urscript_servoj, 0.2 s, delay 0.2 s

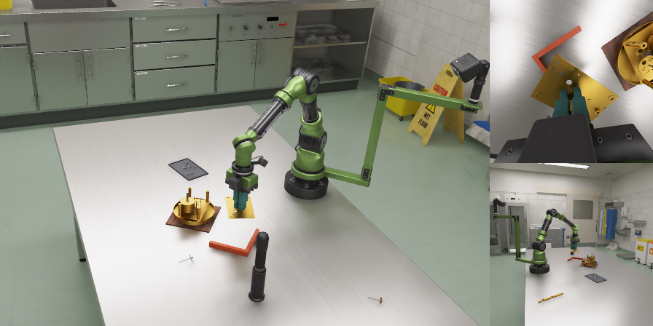R joints 7 24 -13 99 -12 69 -25, 406 -124 131, 0 1 -100, -28 -96 -1, 9. Camera 1715 333 1079, -82 -28 -50, -36 93 7
servoj([0.1222, 0.4119, -0.2260, 1.7272, -0.2133, 1.1964, -0.4329])
rq_move(230)

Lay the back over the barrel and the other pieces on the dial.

servoj([0.2745, 0.4624, -0.2948, 1.5930, -0.2221, 1.3130, -0.5225])
rq_move(238)
